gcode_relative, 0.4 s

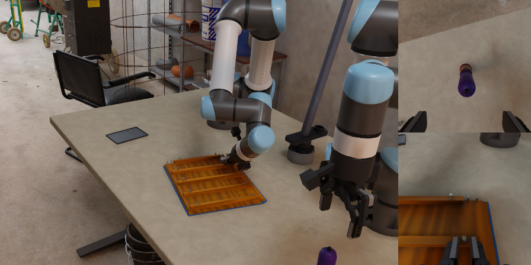R 296 -55 804, -19 -71 -68, -97 25 0, 13. L 543 581 1056, 1 0 -100, -26 -97 0, 85. Camera 1157 989 1547, -51 -75 -43, -83 55 4

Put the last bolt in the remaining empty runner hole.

T1 G91 G1 X1.6 Y2.0 Z19.9
